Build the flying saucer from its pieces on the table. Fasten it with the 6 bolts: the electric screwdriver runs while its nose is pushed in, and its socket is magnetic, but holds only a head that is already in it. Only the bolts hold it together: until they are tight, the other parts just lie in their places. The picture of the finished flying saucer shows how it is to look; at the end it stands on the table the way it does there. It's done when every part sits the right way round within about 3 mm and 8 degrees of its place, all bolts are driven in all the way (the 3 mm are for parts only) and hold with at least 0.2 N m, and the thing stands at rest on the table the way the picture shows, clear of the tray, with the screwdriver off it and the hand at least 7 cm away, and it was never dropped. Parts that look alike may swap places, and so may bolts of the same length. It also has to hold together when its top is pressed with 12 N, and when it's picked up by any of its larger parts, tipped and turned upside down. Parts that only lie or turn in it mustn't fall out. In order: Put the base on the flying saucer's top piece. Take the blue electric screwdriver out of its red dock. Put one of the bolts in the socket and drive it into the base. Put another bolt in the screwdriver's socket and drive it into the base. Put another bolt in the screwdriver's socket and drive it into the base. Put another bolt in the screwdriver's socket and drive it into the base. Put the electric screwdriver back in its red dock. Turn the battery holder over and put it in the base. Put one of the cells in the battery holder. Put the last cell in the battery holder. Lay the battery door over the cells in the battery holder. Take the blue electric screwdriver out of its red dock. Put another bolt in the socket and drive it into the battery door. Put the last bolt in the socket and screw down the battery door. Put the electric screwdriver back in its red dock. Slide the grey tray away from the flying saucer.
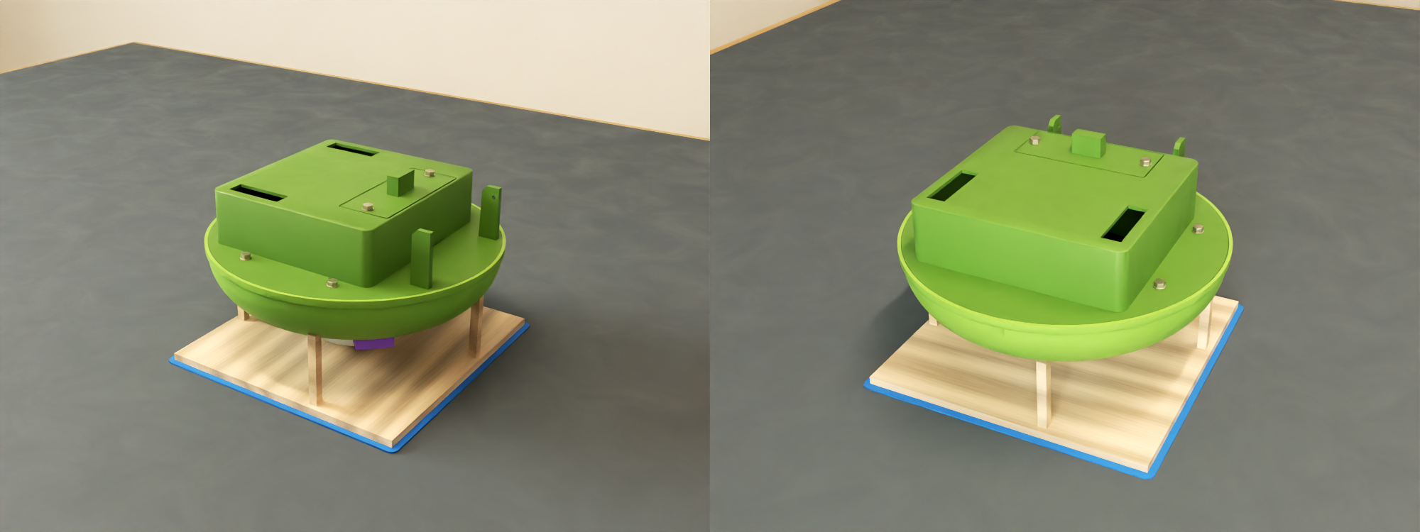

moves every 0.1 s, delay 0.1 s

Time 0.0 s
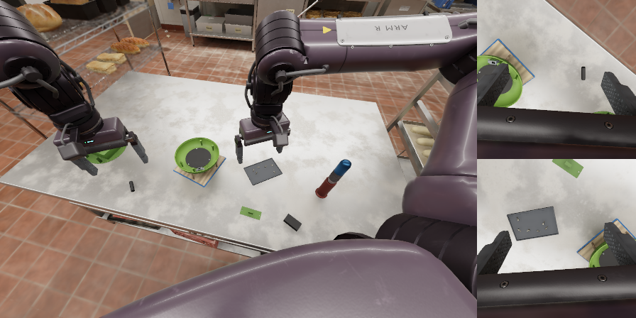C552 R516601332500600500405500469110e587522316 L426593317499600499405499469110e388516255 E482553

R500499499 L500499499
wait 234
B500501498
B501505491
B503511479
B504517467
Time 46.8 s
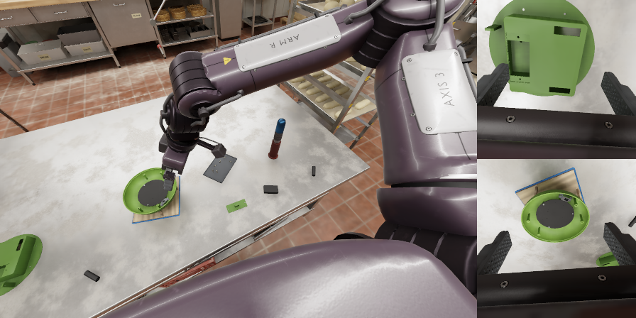C552 R456605323463593504488500401110e554518324 L309644277500600500467500594110e376553245 E482553

L503503499
L504507499
L506514499
L507519499
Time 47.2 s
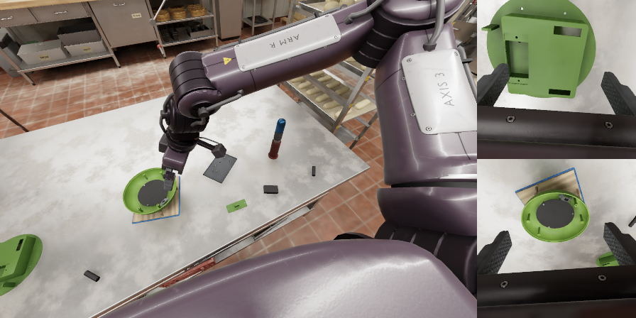C552 R456605323463593504488500401110e554518323 L309647277500600500467500594107e376554245 E482553

L507519499500501501500
L506518499
L504515498
L504511500
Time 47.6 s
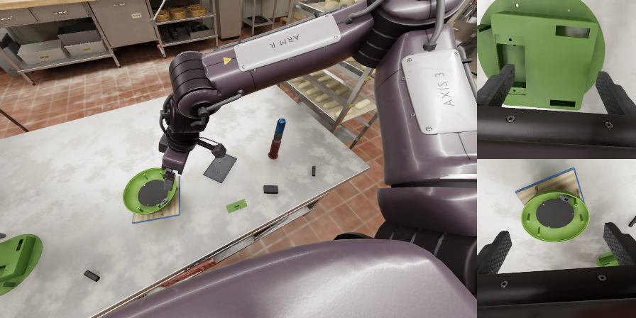C552 R456605323463593504488500401110e554518324 L311656277500600500468500595096e376558245 E482553

L503509500
L502508499
L502505499
L502502498
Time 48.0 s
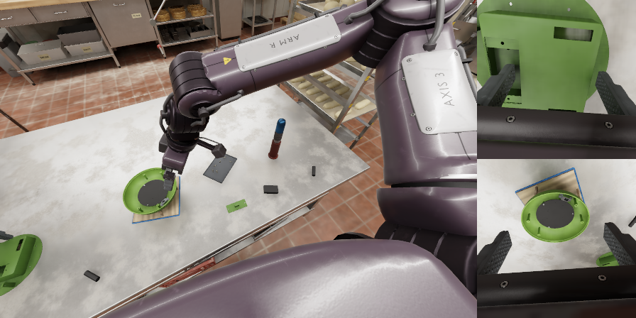C552 R456605323463593504488500401110e554518323 L311660277500600500468500595096e377562247 E482553

hold
hold
L503498499500500500460
L503498499500500500460
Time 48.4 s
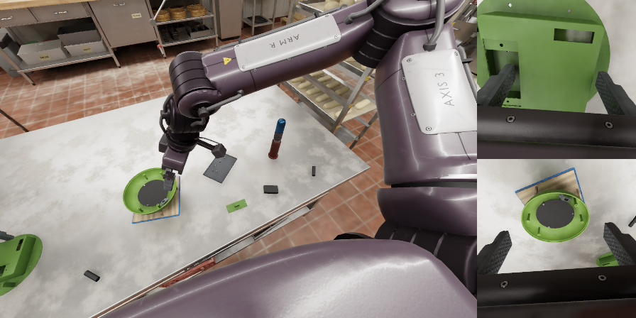C552 R456605323463593504488500401110e554518324 L311661277500600500468500595096e378563247 E482553

L503498498500500500460
hold
L503498499501500500460
L503498499501500500490
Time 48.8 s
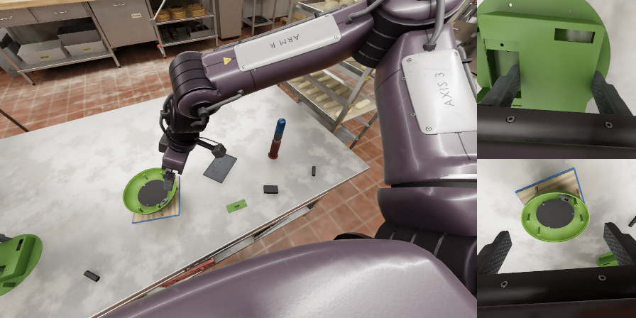C552 R456605323463593504488500401110e554518323 L311661277500600500468500595080e378563247 E482553

L503499499500500500490
L502499499500500500490
hold
hold
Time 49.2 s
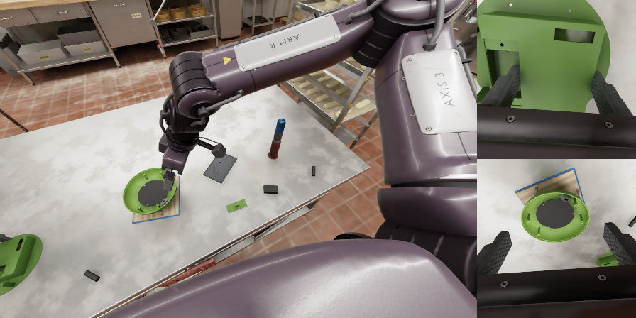C552 R456605323463593504488500401110e554518323 L311661277500600500468500595080e378564248 E482553

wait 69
L503497499
L503494499
L505490499500499500500
L509486502500497500500
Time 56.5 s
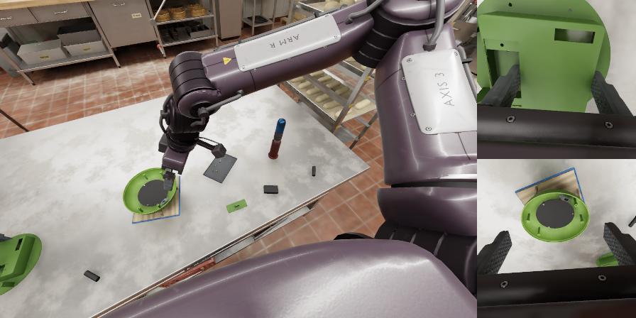C552 R456605323463593504488500401110e554518323 L311660277500600500468500595080e378563247 E482553

L517482505500494500500
L526479510500490500500
L533478514500487500500
L539479517500485500500
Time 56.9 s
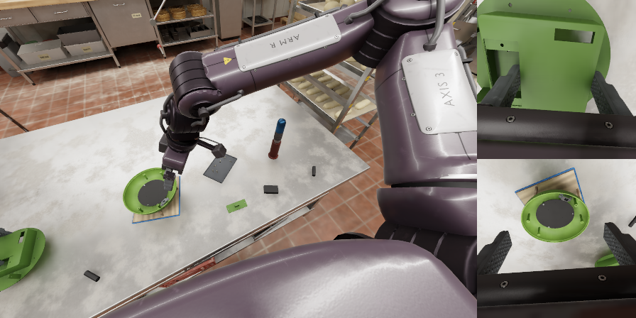C552 R456605323463593504488500401110e555518324 L319652281499600500457500590080e374555239 E482553

L541480518500484499500
L541481518500484499500
L541481518500484499500
L541481518500484499500
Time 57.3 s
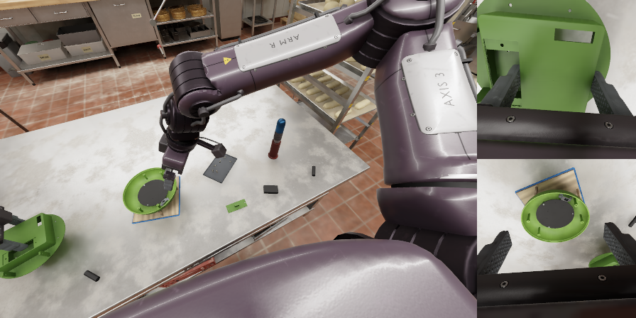C552 R456605323463593504488500401110e554518324 L336644289499600500436500577080e372550230 E482553

L541481519500484500500
L541482519500484500500e501494509
Re498501501 L541483520500484499500
L542486520500484499500e503488517
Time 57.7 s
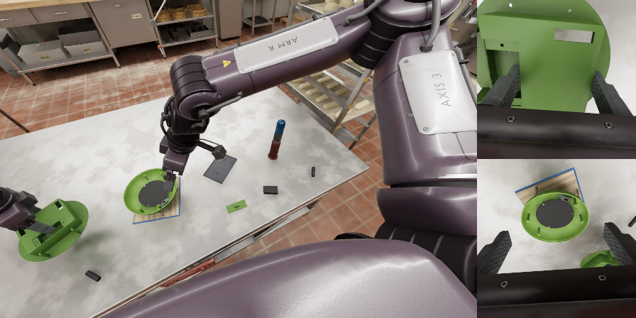C552 R456607323463593504488500401110e554519324 L354638298499600500419499559080e372550229 E482553

Re499503499 L542489519499484500500e504483520
L542491521500484500500
L542496518500483499500e506493523
L543496520500483499500
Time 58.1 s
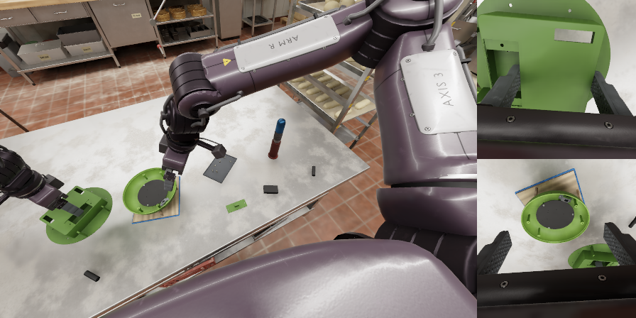C552 R456605322463593504488500401110e554518323 L372633307499600500407499537080e373544235 E482553

L543498520500484500500
L544500519500484500500e511493529
L544499520500484500500
L543498520500484500500
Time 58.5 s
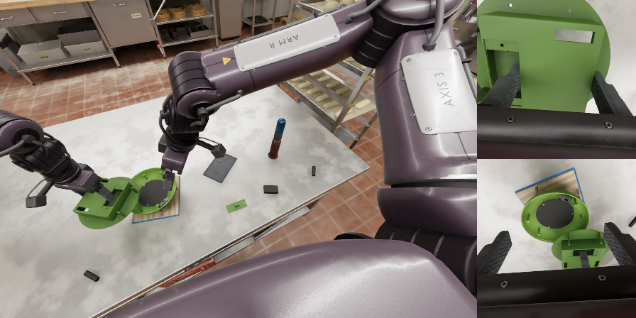C552 R456605322463593504488500401110e554517323 L390632316499600499401499513080e377540246 E482553

L542500519500484499500e515498531
L540501519500485499500e517493531
L534503516500487500500
L525505511500491500500
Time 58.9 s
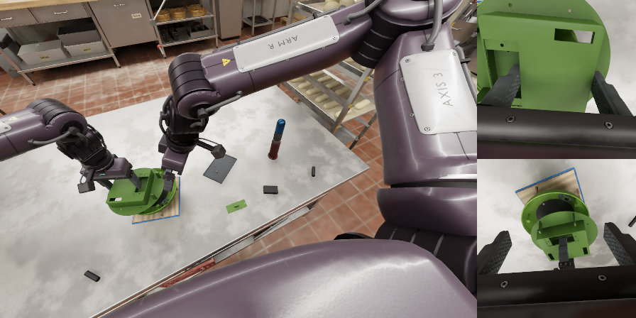C552 R456606322463593504488500401110e554519323 L408634325500600499401499489080e383540259 E482553

L515506506501494500500
L507505502
L503503500
L501501499
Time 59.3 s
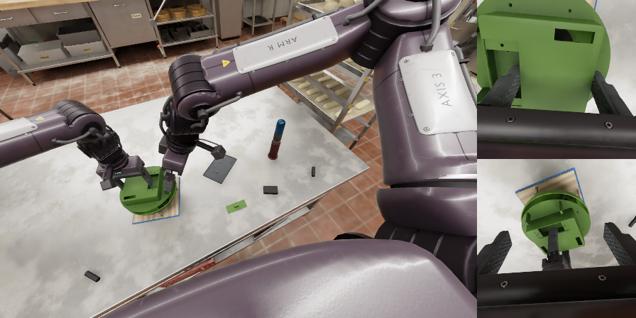C552 R456606322463593504488500401110e553518323 L413637327499600499402499482080e386542264 E482553

hold
L501499499
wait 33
L501500499
L501502500500500501500
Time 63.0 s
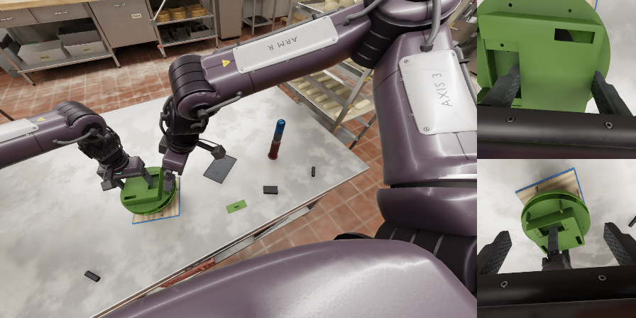C552 R456606322463593504488500401110e553518323 L413638327499600499402499482080e386542264 E482553

L501503500501500502500
L501503500501500502500
L500503499
L501503499
